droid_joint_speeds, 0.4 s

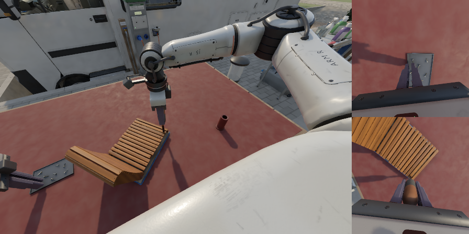R joints 102 29 -106 98 -81 79 -6, 463 -115 147, 1 0 -100, 95 -30 1, 33. L joints 101 65 -125 92 -83 62 128, 452 409 34, 1 -5 -100, 97 26 0, 8. Torso joints 341. Base. Head -25 50. Camera 139 -33 546, 58 -27 -77, -42 -91 0

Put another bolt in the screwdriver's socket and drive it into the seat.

[0.00, 0.00, 0.00, 0.00, 0.00, 0.00, 0.00, 1.00, 0.00, 0.00, 0.00, 0.00, 0.00, 0.00, 0.00, 0.93, 0.000, 0.000, 0.000, 0.000, 0.00, 0.00]
